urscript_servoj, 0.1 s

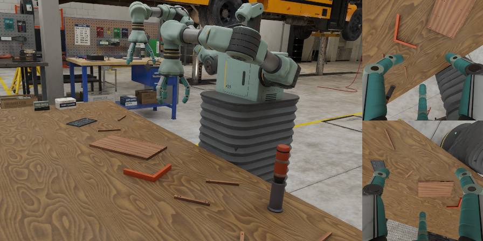R joints -8 131 15 100 -82 104 74, 383 -430 371, 0 0 -100, 0 100 0, 142, tips 0 -82 147, 71 41 147, -71 41 147. L joints 109 19 -92 95 -109 113 -61, 475 42 271, 0 0 -100, -17 -98 0, 95, tips 0 60 147, 46 -26 147, -46 -26 147. Torso joints 305. Base. Camera 1080 1015 502, -54 -80 -27, -83 55 4
servoj([-0.1475, 2.2838, 0.2571, 1.7394, -1.4393, 1.8222, 1.2936]) # right
rq_move(0) # right
set_thumb([0.000, -0.082, 0.147]) # right
set_index([0.071, 0.041, 0.147]) # right
set_middle([-0.071, 0.041, 0.147]) # right
servoj([1.9091, 0.3275, -1.6046, 1.6524, -1.8996, 1.9786, -1.0676]) # left
rq_move(85) # left
set_thumb([0.000, 0.060, 0.147]) # left
set_index([0.046, -0.026, 0.147]) # left
set_middle([-0.046, -0.026, 0.147]) # left
set_torso([0.305])
set_base([0.000, 0.000, 0.0000])

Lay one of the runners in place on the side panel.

servoj([-0.1479, 2.2828, 0.2561, 1.7384, -1.4403, 1.8218, 1.2925]) # right
servoj([1.8499, 0.4561, -1.6745, 1.7009, -1.9316, 1.8958, -1.2703]) # left
rq_move(117) # left
set_thumb([0.000, 0.052, 0.146]) # left
set_index([0.036, -0.021, 0.143]) # left
set_middle([-0.036, -0.021, 0.143]) # left
